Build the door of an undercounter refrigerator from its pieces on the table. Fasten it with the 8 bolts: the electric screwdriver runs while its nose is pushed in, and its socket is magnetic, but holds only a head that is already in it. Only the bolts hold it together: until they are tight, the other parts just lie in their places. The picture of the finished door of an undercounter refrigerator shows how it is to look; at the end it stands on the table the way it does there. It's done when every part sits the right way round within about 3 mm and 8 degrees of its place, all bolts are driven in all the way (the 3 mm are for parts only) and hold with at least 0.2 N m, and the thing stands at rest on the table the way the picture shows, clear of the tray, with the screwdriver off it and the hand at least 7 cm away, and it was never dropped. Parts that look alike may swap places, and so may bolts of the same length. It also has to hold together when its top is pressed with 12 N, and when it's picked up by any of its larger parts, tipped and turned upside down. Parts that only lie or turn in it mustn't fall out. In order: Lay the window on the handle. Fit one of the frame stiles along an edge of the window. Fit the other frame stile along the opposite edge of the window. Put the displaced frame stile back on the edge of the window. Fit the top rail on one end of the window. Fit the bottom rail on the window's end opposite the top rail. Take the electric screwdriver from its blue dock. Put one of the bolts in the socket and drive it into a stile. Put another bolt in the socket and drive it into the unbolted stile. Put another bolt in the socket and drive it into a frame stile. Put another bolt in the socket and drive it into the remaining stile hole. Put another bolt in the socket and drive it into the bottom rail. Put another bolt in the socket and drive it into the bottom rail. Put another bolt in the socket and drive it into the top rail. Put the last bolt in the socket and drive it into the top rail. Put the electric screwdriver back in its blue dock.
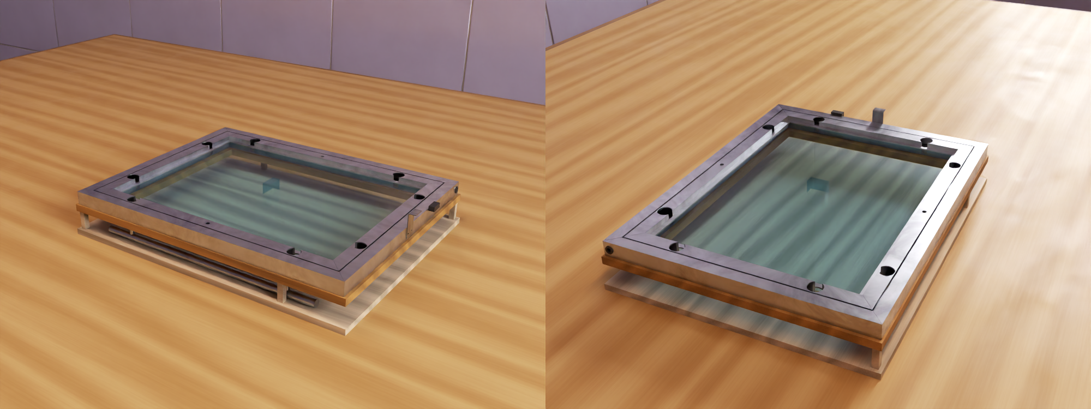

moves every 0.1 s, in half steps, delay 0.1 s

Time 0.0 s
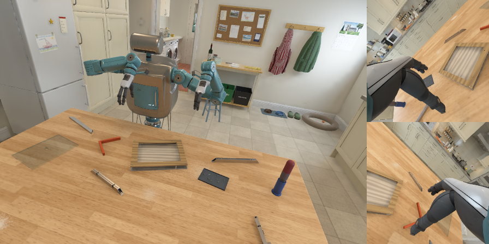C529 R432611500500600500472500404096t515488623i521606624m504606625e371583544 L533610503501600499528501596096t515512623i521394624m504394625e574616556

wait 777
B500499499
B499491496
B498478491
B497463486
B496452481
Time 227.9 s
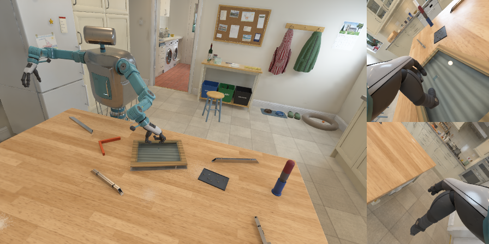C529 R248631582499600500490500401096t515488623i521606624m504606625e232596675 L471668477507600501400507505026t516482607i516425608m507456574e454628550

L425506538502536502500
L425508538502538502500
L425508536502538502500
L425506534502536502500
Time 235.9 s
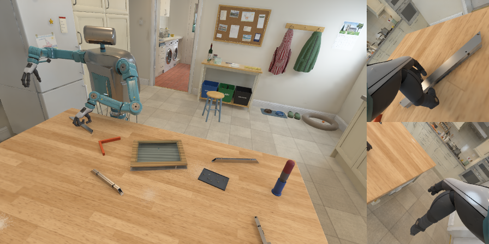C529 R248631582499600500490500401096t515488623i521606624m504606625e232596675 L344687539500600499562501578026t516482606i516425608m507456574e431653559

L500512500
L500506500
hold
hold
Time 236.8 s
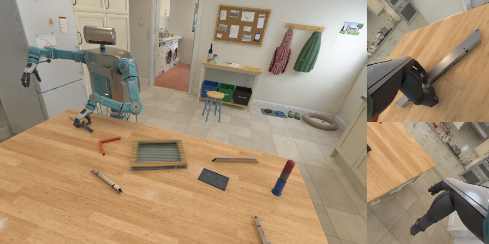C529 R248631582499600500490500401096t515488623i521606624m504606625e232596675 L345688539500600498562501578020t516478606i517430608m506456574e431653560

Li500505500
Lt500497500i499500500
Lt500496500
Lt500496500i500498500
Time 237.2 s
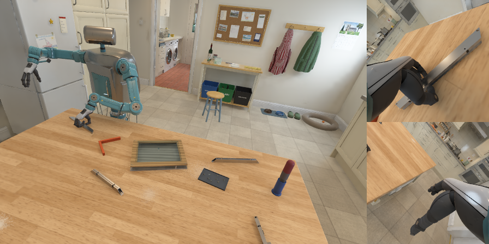C529 R248631582499600500490500401096t515488623i521606624m504606625e232596675 L345688539500600499562501578015t517475607i517433608m507456574e431653560

Lt500499499i501504499
Lt500496498i501509497m500500497
Lt501492496i502512495
L500502500m500500497
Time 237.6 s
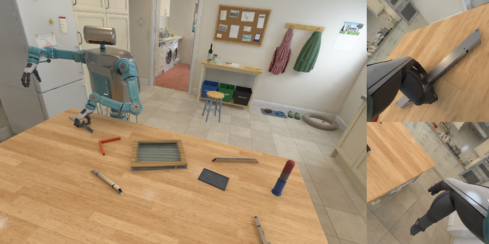C529 R248631582499600500490500401096t515488623i521606624m504606625e232596675 L344688539500600498562501578013t517473606i518435608m507456572e431653560

Lt501490497i502510496m500500497
Lt501491498m500500497
Lm500500497
Lt500494498i501509496m500500497
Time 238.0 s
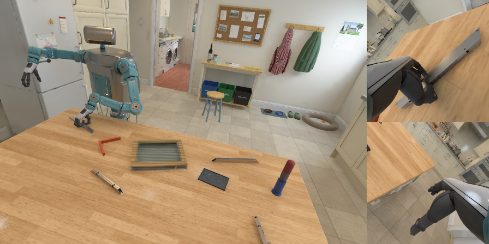C529 R248630582499600500490500401096t515488623i521606624m504606625e232596675 L345688539500600498563501578012t517472606i518435608m507456569e431653560

Lt501497499i501506497m500500497
Lt500499499i500505498
Li501505498m500500501
L500504500m500500502
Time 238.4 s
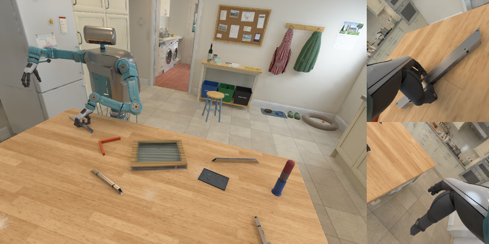C529 R248631582499600500490500401096t515488623i521606624m504606625e232596675 L344688539500600498563501578012t517473606i517435608m507456566e431653560

L500500500m500500503
L500494500
L500484500
L500476500
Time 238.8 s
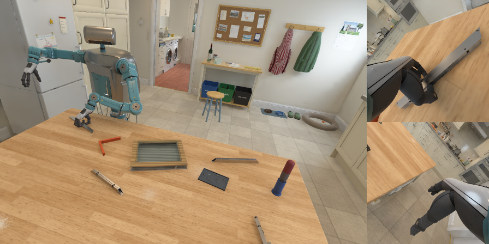C529 R248631582499600500490500401096t515488623i521606624m504606625e232596675 L345687539500600499562501578012t517473606i518435608m507456569e431653559

L500470500t500498499
L500472500
L500476500
L500484500
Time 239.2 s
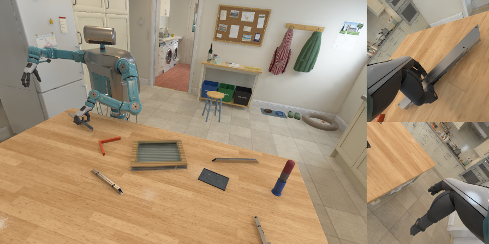C529 R248631582499600500490500401096t515488623i521606624m504606625e232596675 L345681539500600498562501578012t518473607i518435608m507456569e430652557

hold
hold
hold
hold
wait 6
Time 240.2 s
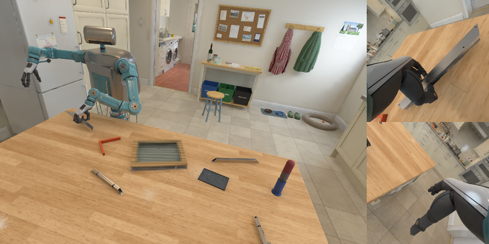C529 R248631582499600500490500401096t515488623i521606624m504606625e232596675 L345680539500600498562501578012t518473607i518435608m507456569e430652557

hold
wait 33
Lt500497498i501505498
Lt500495498i501507498m500500499
Li501508497
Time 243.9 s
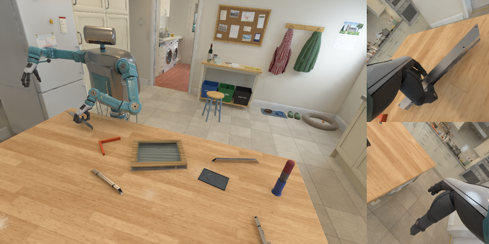C529 R248631582499600500490500401096t515488623i521606624m504606625e232596675 L345680539500600498562501578012t518472607i518436608m507456569e430652557

Lt500494498m500500498
Lt500493497i501509496m500500498
Lm500500498
Lt500492496i502509496m500500498
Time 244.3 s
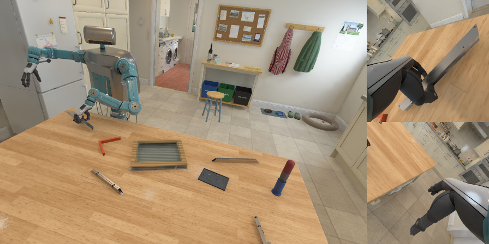C529 R248631582499600500490500401096t515488623i521606624m504606625e232596675 L345680539500600498562501578011t518472607i518436608m507456567e430652557

Li502510496
L498498502t500491496i502510495m500500498
L491494503500502502500t500490496i502511495m500499498
L479490507500506502500
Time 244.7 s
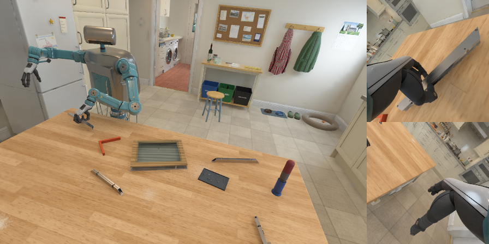C529 R248631582499600500490500401096t515488623i521606624m504606625e232596675 L344680539500600498562501578010t518472607i518437608m507456564e429652557

L461480514502510500500
L444468519500514498500
L427458526500520500500t501490495m500500499
L415454533500522500500e409490477
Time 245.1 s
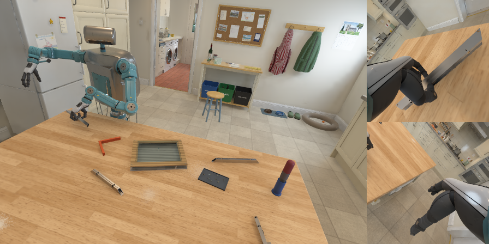C529 R248631582499600500490500401096t515488623i521606624m504606625e232596675 L335674542500600499569501573010t518471607i518437609m507455563e417653554

L418456531500522500500i502512494
L428464529500518500500
L448474522502514502500
L465482512500510502500
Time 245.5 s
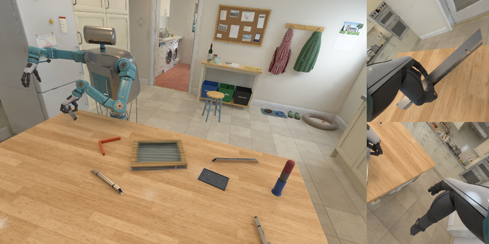C529 R248631582499600500490500401096t515488623i521606624m504606625e232596675 L318666549500600499579501561010t518471607i519437609m507455563e401650551

L483490503
hold
L500500500
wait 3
B500502502
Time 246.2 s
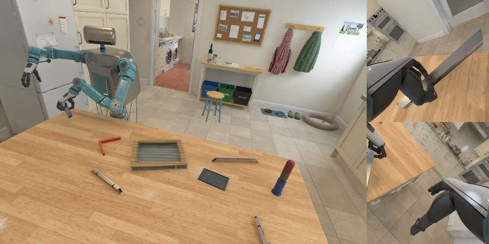C529 R248631582499600500490500401096t515488623i521606624m504606625e232596675 L315665549499600499581501559010t518471607i519437609m507455563e398649551

B498511509
B496525521
B494539532
L505500497502500500500 B492550541
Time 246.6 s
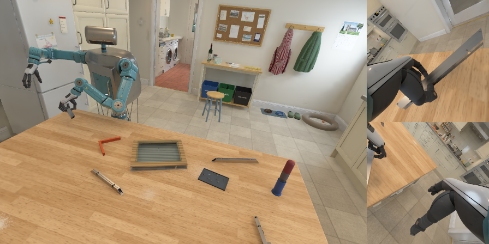C529 R257631574500600500494500400096t515488623i521606624m504606625e240596663 L327665544500600498578501563010t518471607i519437609m507455563e414649549

Lt501491496 B491555545
L502498501 B491556546
B491552544
B492545538
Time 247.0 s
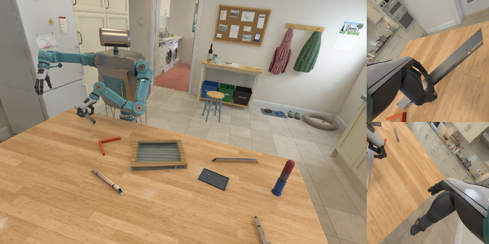C529 R293631550499600500508500400096t515488623i521606624m504606625e263596636 L366664530500600499568501573010t518471607i519437609m507455563e451649548

B494534529
B497520517
B499508507
Li501512493 B502510508
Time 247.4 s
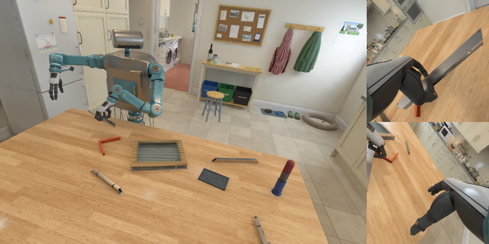C529 R314630539499600500515500401096t515488623i521606624m504606625e274596626 L388664525499600499563501578010t518471607i519437609m507455563e467649549

B503522519
B504537531
B505549540
Lt501490496 B506556546
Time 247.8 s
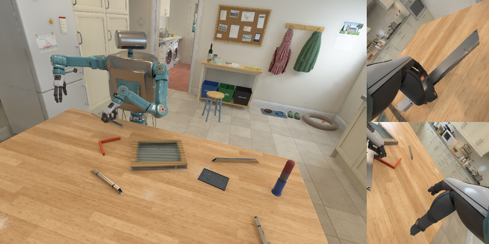C529 R331631528499600500522500403096t515488623i521606624m504606625e290596608 L406664520500600499557501582010t518471607i518437609m507455563e488649548

B505557547
B505554544
B504547538
B503536530
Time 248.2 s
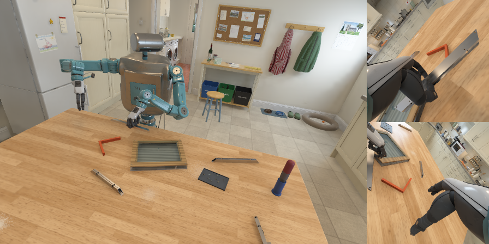C529 R371630509499600500536500407096t515488623i521606624m504606625e318596583 L446664511500600499545501589010t518471607i518437609m507455563e523649551

B502522519
B502509508
B504508508
B508519518
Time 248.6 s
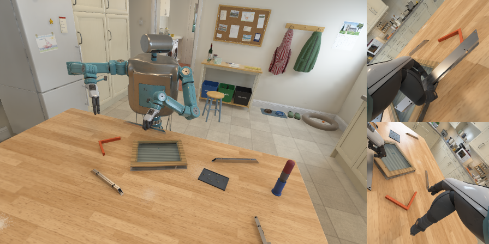C529 R386630504499600500540500409096t515488623i521606624m504606625e327596576 L461664510500600499540501591010t518471607i518437609m507455563e533649553

B513534531
B517546541
B519553547
B520554548
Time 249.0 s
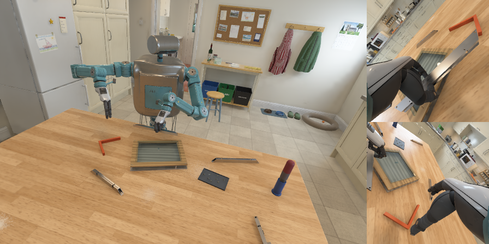C529 R420631489499600500551500414096t515488623i521606624m504606625e352596554 L494665504500600499529501596010t518471607i518437609m507455563e559649555

B519551545
B516545540
B512534531
B508521519
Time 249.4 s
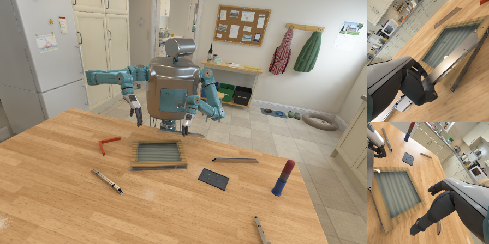C529 R455631479499600500561501421096t515488623i521606624m504606625e382596534 L527665502500600499518501598010t518471607i518437609m507455563e587649561

B503507507
hold
hold
hold
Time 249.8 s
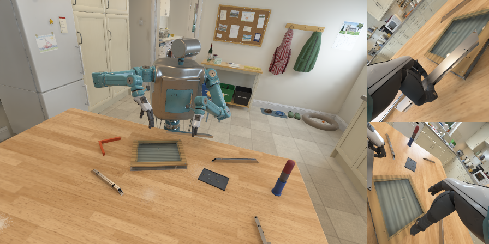C529 R461631477499600500562500422096t515488623i521606624m504606625e384596533 L532664502500600499516501599010t518471607i518437609m507455563e590649562

hold
hold
hold
hold
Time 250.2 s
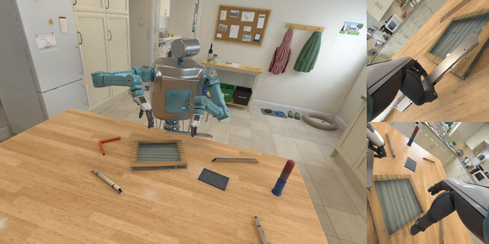C529 R461631477499600500562500422096t515488623i521606624m504606625e384596533 L532664502500600499516501599010t518471607i518437609m507455563e590649562

hold
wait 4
E496500
E480496
E452491
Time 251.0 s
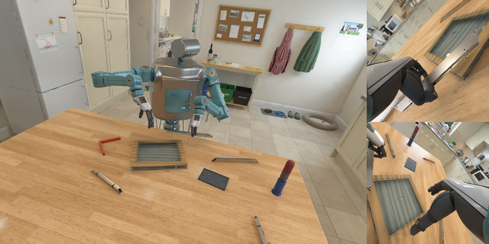C529 R461631477499600500562500422096t515488623i521606624m504606625e385596533 L532664502500600499516501599010t518471607i518437609m507455563e590649562

E419484
E389479
E368474
E358472
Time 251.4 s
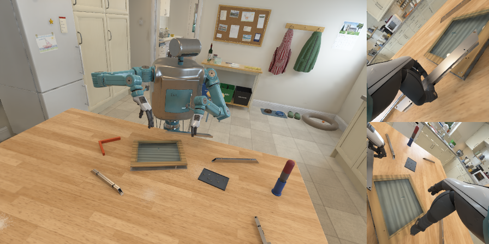C529 R461631477499600500562500422096t515488623i521606624m504606625e385596533 L532664502500600499516501599010t518471607i518437609m507455563e590649562

E360473
E374476
E398480
E432487
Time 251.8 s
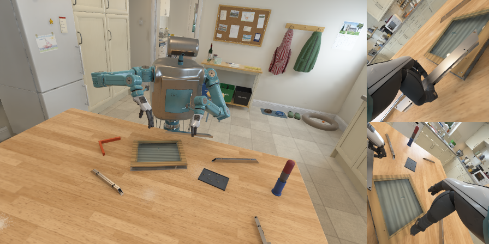C529 R461631477499600500562500422096t515488623i521606624m504606625e385596533 L532664502500600499516501599010t518471607i518437609m507455563e590649562

hold
hold
hold
hold
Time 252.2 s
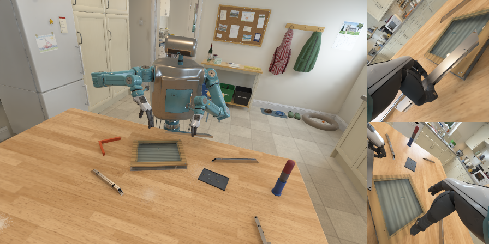C529 R461631477499600500562500422096t515488623i521606624m504606625e385596533 L532664502500600499516501599010t518471607i518437609m507455563e590649562

hold
hold
hold
hold
hold
hold
hold
hold
hold
Lt500491496
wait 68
Li503512492
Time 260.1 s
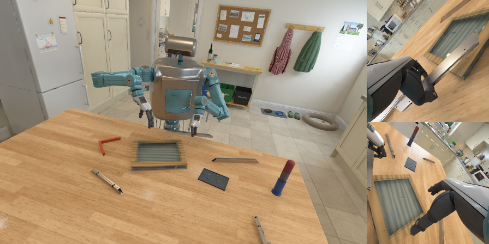C529 R461631477499600500562500422096t515488623i521606624m504606625e385596533 L532664502500600499516501599010t518471607i518437609m507455563e590649562

hold
hold
Li501512493
hold
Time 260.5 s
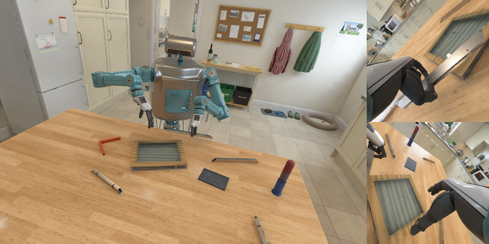C529 R461631477499600500562500422096t515488623i521606624m504606625e385596533 L532664502500600499516501599010t518471607i518437608m507455563e590649562

hold
hold
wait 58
Ri499500500m500493500
Ri497500500m500467494
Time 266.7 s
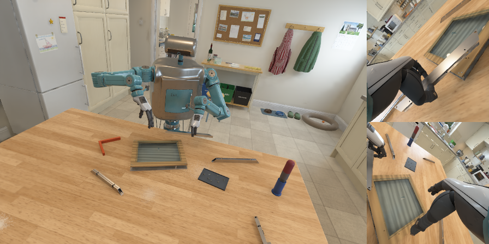C529 R461631477499600500562500422096t515488623i521606624m504605625e385596533 L532664502500600499516501599010t518471607i518437608m507455563e590649562

Ri495500500m501444473
Ri495500500m502448456
Rm502470460
Rm501491477 Lt499491496
